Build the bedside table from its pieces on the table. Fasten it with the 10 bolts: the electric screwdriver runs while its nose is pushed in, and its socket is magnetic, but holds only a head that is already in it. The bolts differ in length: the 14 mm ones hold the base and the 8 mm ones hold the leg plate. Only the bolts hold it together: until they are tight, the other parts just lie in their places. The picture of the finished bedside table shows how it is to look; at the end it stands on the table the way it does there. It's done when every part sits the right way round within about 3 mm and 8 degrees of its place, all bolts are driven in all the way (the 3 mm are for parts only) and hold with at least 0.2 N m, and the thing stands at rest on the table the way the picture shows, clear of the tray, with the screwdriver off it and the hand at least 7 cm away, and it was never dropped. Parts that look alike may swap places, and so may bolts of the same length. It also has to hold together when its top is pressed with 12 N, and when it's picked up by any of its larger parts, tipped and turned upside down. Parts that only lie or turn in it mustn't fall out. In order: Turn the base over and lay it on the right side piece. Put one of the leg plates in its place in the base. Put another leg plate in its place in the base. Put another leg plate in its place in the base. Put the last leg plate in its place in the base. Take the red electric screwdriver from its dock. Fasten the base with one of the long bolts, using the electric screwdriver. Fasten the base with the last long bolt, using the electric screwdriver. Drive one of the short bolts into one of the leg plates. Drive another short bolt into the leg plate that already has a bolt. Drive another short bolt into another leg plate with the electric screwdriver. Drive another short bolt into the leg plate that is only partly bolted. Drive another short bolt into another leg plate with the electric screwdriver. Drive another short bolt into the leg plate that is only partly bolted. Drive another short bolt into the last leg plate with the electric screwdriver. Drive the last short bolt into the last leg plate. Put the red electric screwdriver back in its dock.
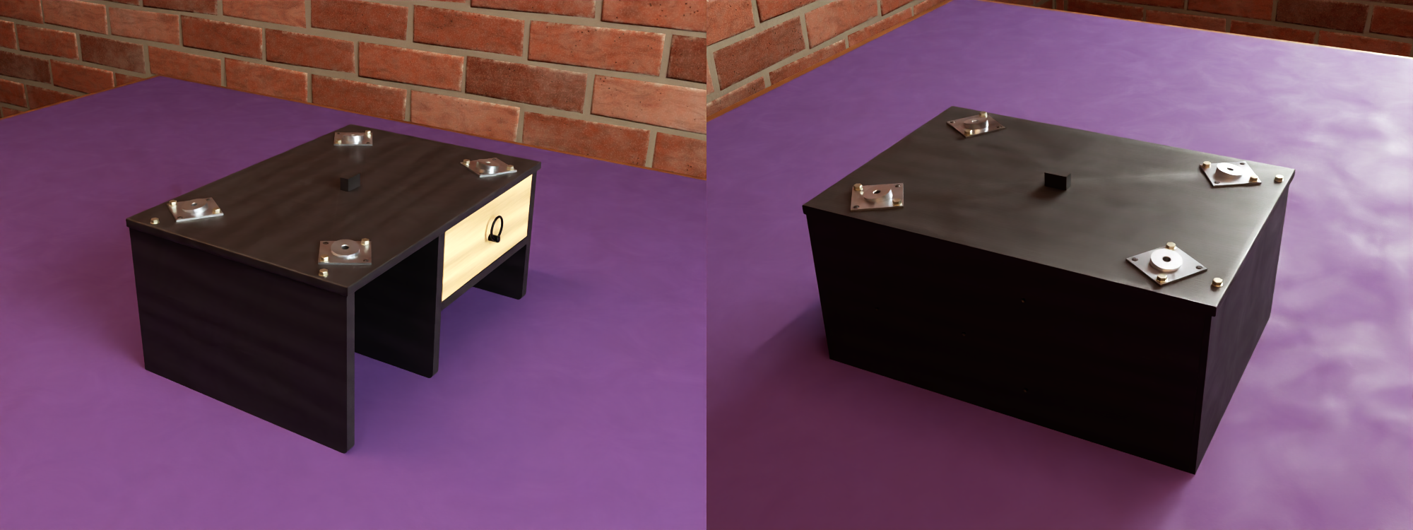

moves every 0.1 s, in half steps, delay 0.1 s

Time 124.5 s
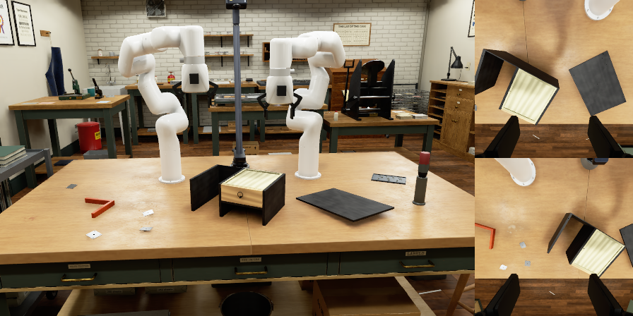C516 R462547601500600500600500507089e393507677 L541558602500600500600500506089e596504692

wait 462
L504506494502498496500
L509516489505496492500
L520534477507494486500
L533548466512490479500
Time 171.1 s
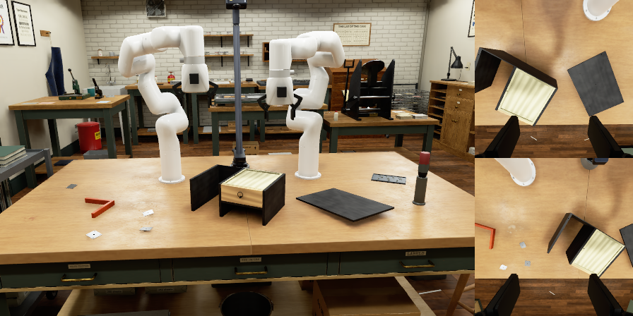C516 R462547601500600500600500507089e393507677 L542560601503600501600497508089e594503690

L545562461514486473500
L549562460514486471500
L555566456514486469500
L553570458514486467500
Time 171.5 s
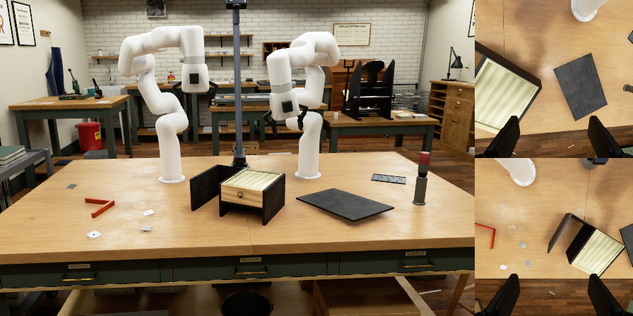C516 R462547601500600500600500507089e393507677 L552574591523596514595475517089e583502675

L552564454511486467500
L551568458513486465500
L552566454511486465500
L549568456511488465500
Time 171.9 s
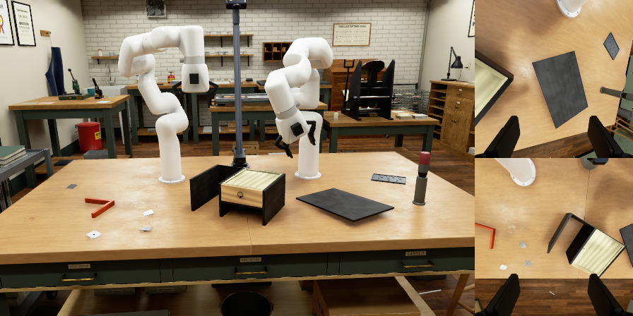C516 R462547601500600500600500507089e393507677 L562586583542587525585453522089e574505662

L552568452509488465500
L548568451509490465500
L546568449509490463500
L548564451507490462500
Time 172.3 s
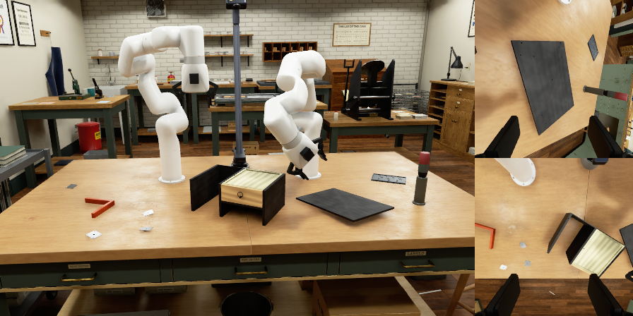C516 R462547601500600500600500507089e393507677 L573601572560571536568431525089e563516643

L547560457507492466500
L545556463506494470500
L540546477504496478500e479564462
L533530492501498488500
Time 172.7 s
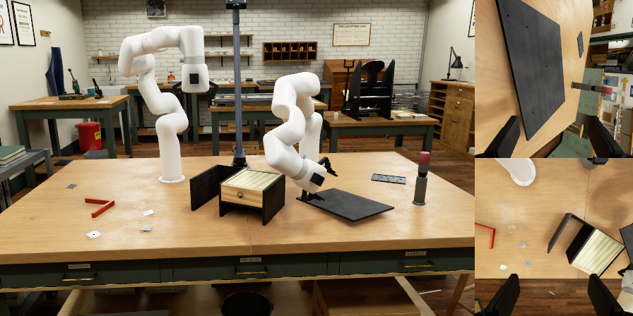C516 R462547601500600500600500507089e393507677 L583615563573552545546415524089e556535626

L518518499500502494500
L514512505
L508504505
hold
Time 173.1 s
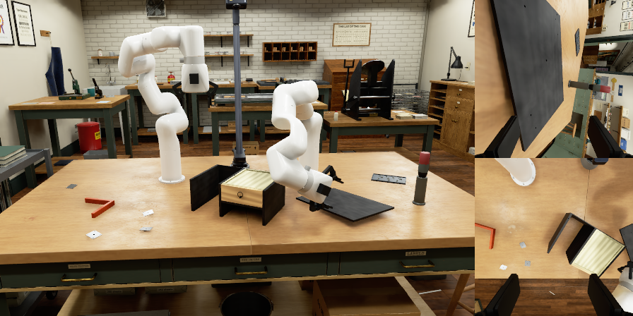C516 R462547601500600500600500507089e393507677 L589620562576546546540411524089e555539624

L500500500
hold
hold
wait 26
L500506500500498500500
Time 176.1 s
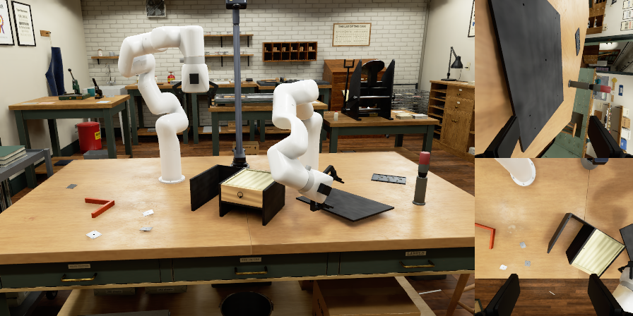C516 R462547601500600500600500507089e393507677 L589620562576547545540412524089e555539624

L500514500
L504528500500498500500
L504538498500498500500
L504540498500496500500
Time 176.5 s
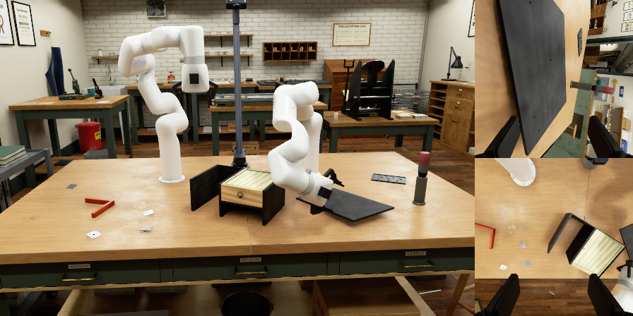C516 R462547601500600500600500507089e393507677 L589624562575547546540412525089e555541623

L500532498
L500520498
L504514502
L508506505
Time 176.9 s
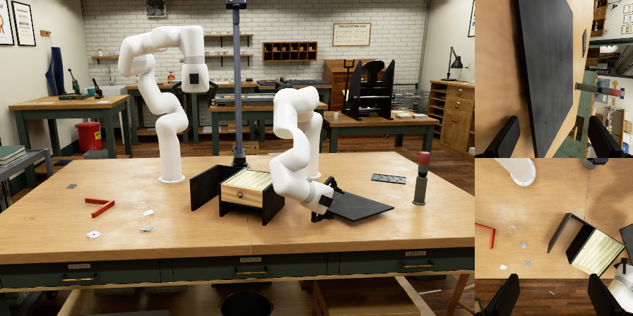C516 R462547601500600500600500507089e393507677 L590630562575547547539412525089e555545621

L514502507
L519502511
L523502516
L521500516
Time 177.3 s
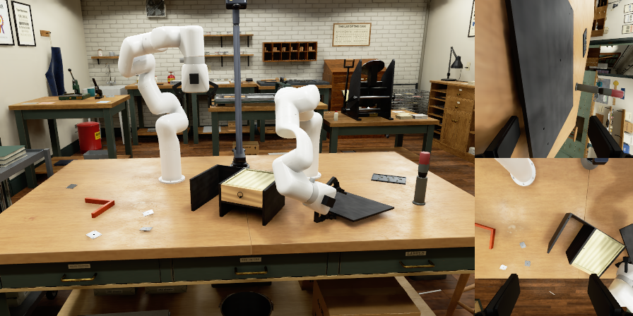C516 R462547601500600500600500507089e393507677 L593631564574547547540412525089e556543621

L523500514
L519500511
L513500509500500500487
L504498502
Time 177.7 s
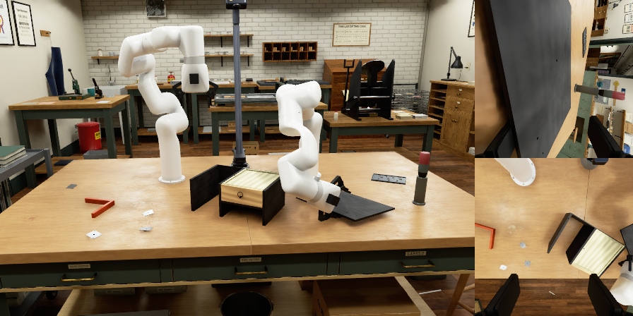C516 R462547601500600500600500507089e393507677 L597631566574547547540412525089e557540622

L494494496500500500473
L489490491
L489486491500500500464
L490484495
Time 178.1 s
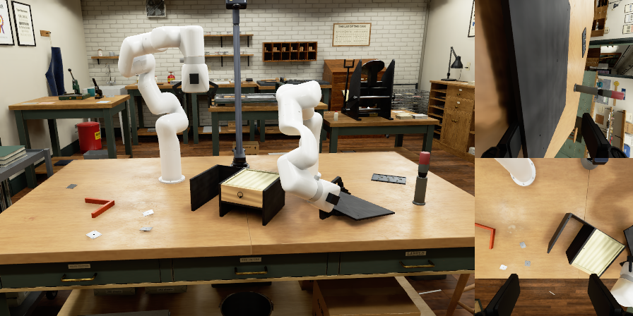C516 R462547601500600500600500507089e393507677 L596629566574547547540412525070e557540622

L494482496500500500468
L496482498
L498482500500500500472
L498482500
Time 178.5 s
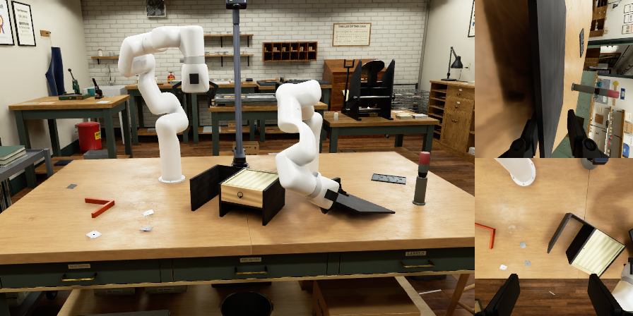C516 R462547601500600500600500507089e393507677 L595625565574548547540412526029e557539623

L500482500502500498479
L502484502
L504488502500500500489
L506488502
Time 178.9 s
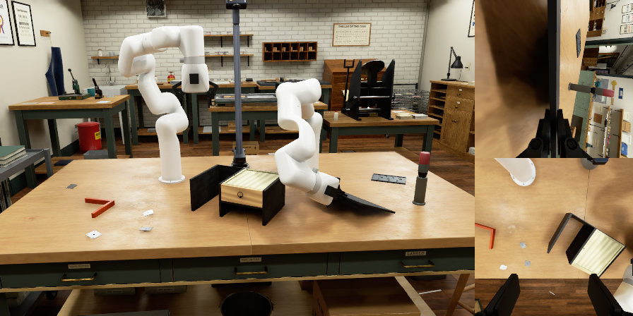C516 R462547601500600500600500507089e393507677 L595622565575547548539411525008e557538624

L506488502
L506488502
L504492502
hold
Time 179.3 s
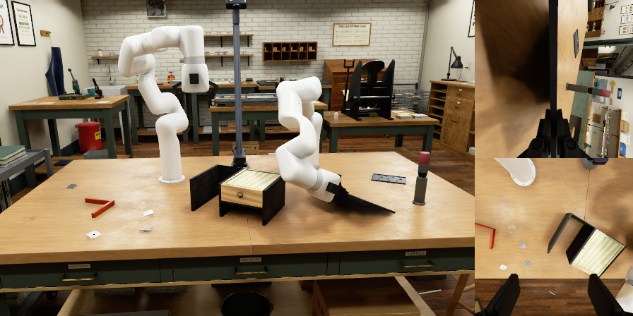C516 R462547601500600500600500507089e393507677 L596619566575546548539411525007e558536625

hold
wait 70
R500500500500500500460 L500498500
R504502498500506494460 L500490500
R510506497503514486460 L500478500
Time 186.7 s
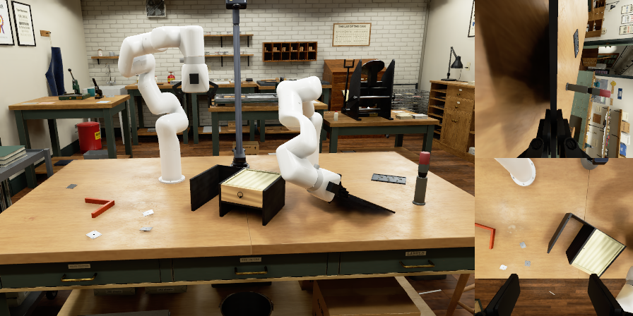C516 R462547601500600500600500507089e393507677 L596619566575546548539411525007e558535625

R515514493506524476460 L496458500498500504500
R523520492507534466460 L490442501498500506500
R527522488511540461461 L480428501493500514500
R529524486515542457500 L468422504488500521500e515446547
